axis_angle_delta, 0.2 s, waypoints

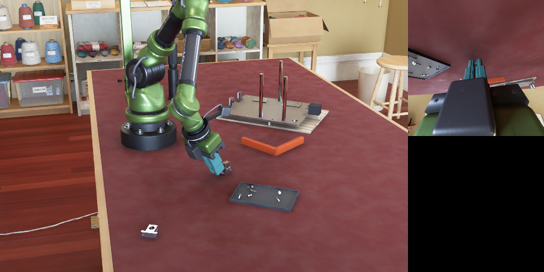R 137 -302 29, 41 24 -88, -51 86 0, 6. Camera -162 -1522 617, 20 91 -37, 98 -22 -1

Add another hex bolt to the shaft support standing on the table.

position: 0.4 0.2 -0.2; gripper: 0.4
